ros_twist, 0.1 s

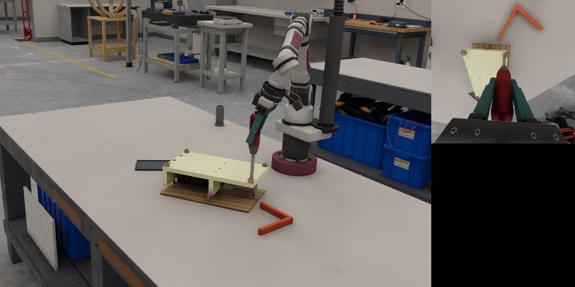R 374 187 237, 17 -30 -94, 87 50 0, 33. Camera 1306 1280 699, -56 -77 -32, -81 58 4

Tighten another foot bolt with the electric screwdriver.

twist: {linear: {x: -0.017, y: -0.019, z: 0.031}, angular: {x: 0.00, y: 0.00, z: 0.00}}
gripper: {position: 0.000}
